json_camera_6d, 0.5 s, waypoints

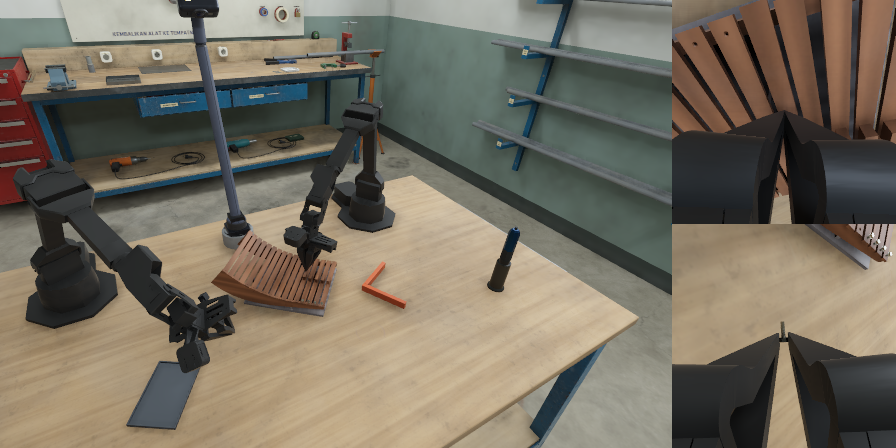R -235 240 848, 42 50 75, 87 -46 -18, 6. L -85 125 1094, -16 93 33, 88 29 -39, 0. Camera 751, 4 -84 -54
{"right": {"position": [-0.235, 0.240, 0.848], "rotation": [-0.260, -0.730, 0.633, 0.870, -0.462, -0.175], "gripper": 0.006}, "left": {"position": [-0.085, 0.125, 1.094], "rotation": [0.455, -0.221, 0.863, 0.875, 0.290, -0.387], "gripper": 0.000}}

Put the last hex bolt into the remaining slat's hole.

{"right": {"position": [-0.200, 0.215, 0.879], "rotation": [-0.721, -0.359, 0.593, 0.498, -0.863, 0.082], "gripper": 0.001}, "left": {"position": [-0.085, 0.125, 1.094], "rotation": [0.450, -0.223, 0.865, 0.878, 0.288, -0.382], "gripper": 0.000}}
